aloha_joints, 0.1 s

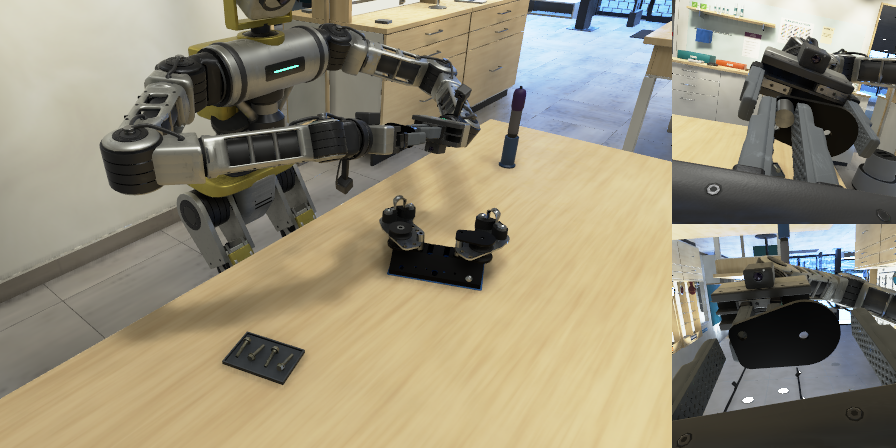R joints 83 53 -86 113 -33 33 104, 404 -5 274, 0 97 -25, -99 -4 -16, 96. L joints 63 50 -79 102 11 44 -119, 429 25 281, 0 -96 26, -100 -1 -4, 14. Torso joints 360. Base. Camera 919 -796 638, -55 66 -51, 77 64 0
[1.106, 0.874, -1.387, 1.783, 0.197, 0.761, -2.077, 0.13, 1.442, 0.919, -1.504, 1.977, -0.573, 0.574, 1.815, 0.88, 0.360, 0.000, 0.000, 0.000]

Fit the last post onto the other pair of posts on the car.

[1.105, 0.874, -1.387, 1.783, 0.197, 0.761, -2.077, 0.00, 1.445, 0.923, -1.509, 1.985, -0.579, 0.561, 1.823, 0.51, 0.360, 0.000, 0.000, 0.000]
